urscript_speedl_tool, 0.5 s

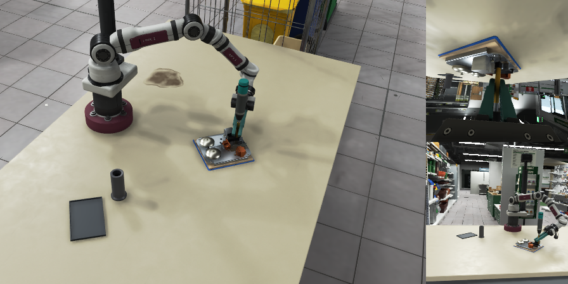R 152 1001 1254, -17 50 -85, 98 0 -19, 10. Camera 1820, 4 64 77, 100 -7 0

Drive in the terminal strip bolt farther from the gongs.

speedl(in_tool([-0.001, 0.006, -0.001, -0.23, -0.02, -0.14]), a=5)
rq_move(255)
